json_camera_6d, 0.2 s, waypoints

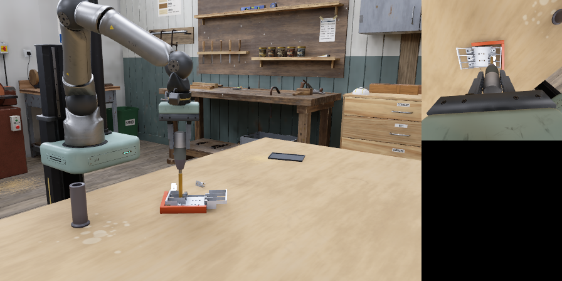R -89 12 1076, -1 97 24, -100 0 -3, 36. Base. Camera 430, 0 -98 -22
{"arm": {"position": [-0.089, 0.012, 1.076], "rotation": [0.026, 0.242, -0.970, -1.000, 0.001, -0.026], "gripper": 0.036}, "base": [0.000, 0.000, 0.000]}

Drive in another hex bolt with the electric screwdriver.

{"arm": {"position": [-0.087, 0.012, 1.076], "rotation": [0.025, 0.247, -0.969, -1.000, -0.003, -0.027], "gripper": 0.000}, "base": [0.000, 0.000, 0.000]}
